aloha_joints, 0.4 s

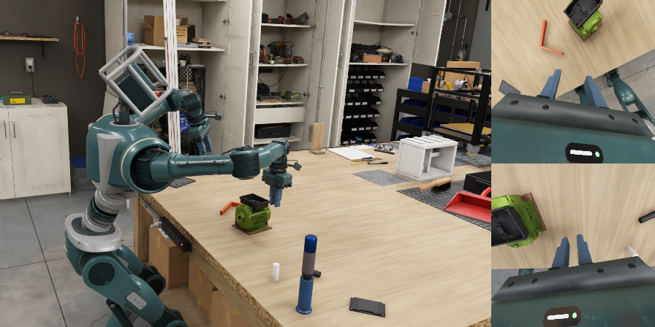R joints 104 47 -105 89 -80 87 29, 511 -262 169, 0 0 -100, 20 -98 -1, 16. L joints 113 16 -79 115 -82 100 55, 351 1 307, 34 0 -94, -67 -70 -24, 45. Torso joints 326. Base. Camera -427 -1642 795, 48 83 -28, 87 -49 6
[1.971, 0.277, -1.373, 2.000, -1.432, 1.742, 0.954, 0.41, 1.824, 0.818, -1.824, 1.550, -1.391, 1.510, 0.506, 0.14, 0.326, 0.000, 0.000, 0.000]

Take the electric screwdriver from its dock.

[1.970, 0.280, -1.372, 2.003, -1.432, 1.741, 0.953, 0.41, 1.824, 0.816, -1.824, 1.550, -1.391, 1.511, 0.508, 0.14, 0.326, -0.002, -0.039, 0.000]
